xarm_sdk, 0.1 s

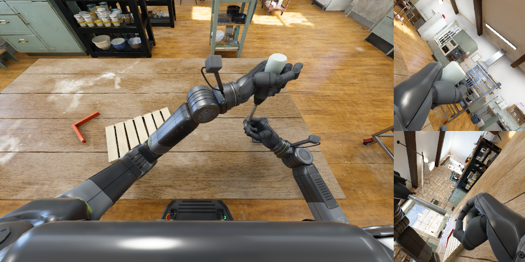R 372 -170 924, -4 98 21, 100 4 -1, 0, tips 18 41 106, 19 53 107, 6 45 63, -10 43 56, -22 42 51. L 350 -230 1138, -37 -92 11, -92 35 -15, 0, tips 36 -63 103, 20 -35 71, 5 -34 71, -9 -29 67, -21 -28 66. Base. Head 0 53. Camera 103 -2 1323, 53 0 -85, 0 -100 0
right.set_servo_cartesian([371.9, -170.0, 924.2, -1.4, -77.7, -86.5])
right.set_gripper_position(0)
right.move_thumb(18.3, 40.7, 105.6)
right.move_index(19.0, 53.1, 107.3)
right.move_middle(6.2, 44.9, 62.9)
right.move_ring(-9.8, 43.4, 55.8)
right.move_little(-21.6, 42.1, 50.7)
left.set_servo_cartesian([350.3, -229.5, 1137.6, -53.6, -79.2, 122.2])
left.set_gripper_position(0)
left.move_thumb(35.6, -63.2, 102.7)
left.move_index(19.6, -35.3, 71.4)
left.move_middle(5.0, -34.0, 71.2)
left.move_ring(-8.8, -29.2, 67.3)
left.move_little(-21.1, -28.1, 66.3)
base.move(0.0, 0.0, 0.0)
head.move(0.1, 53.3)

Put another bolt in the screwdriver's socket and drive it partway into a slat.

right.set_servo_cartesian([371.7, -169.8, 924.5, -1.4, -77.7, -86.4])
right.move_thumb(19.1, 45.0, 102.9)
right.move_index(19.7, 48.2, 104.4)
right.move_middle(6.1, 44.5, 63.5)
right.move_ring(-10.0, 43.5, 55.7)
right.move_little(-21.2, 42.1, 50.7)
left.set_servo_cartesian([349.6, -234.7, 1127.2, -64.1, -80.8, 133.1])
left.move_thumb(34.0, -65.3, 101.7)
left.move_index(21.6, -44.5, 53.6)
left.move_middle(4.7, -44.1, 54.2)
left.move_ring(-10.8, -43.2, 53.3)
left.move_little(-22.3, -41.1, 46.3)
